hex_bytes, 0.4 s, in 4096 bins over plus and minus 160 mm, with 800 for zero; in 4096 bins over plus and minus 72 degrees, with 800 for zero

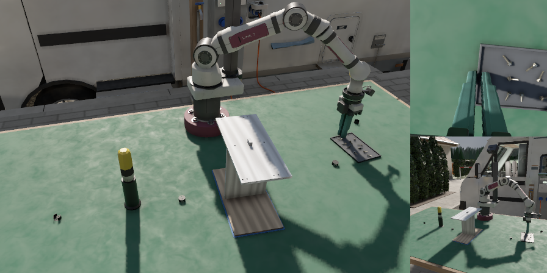R 497 730 1044, 0 100 0, 36 0 -93, 7. Camera 745, 0 58 81, 100 0 0

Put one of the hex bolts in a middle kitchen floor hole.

7EE7E67E7800800800FF9
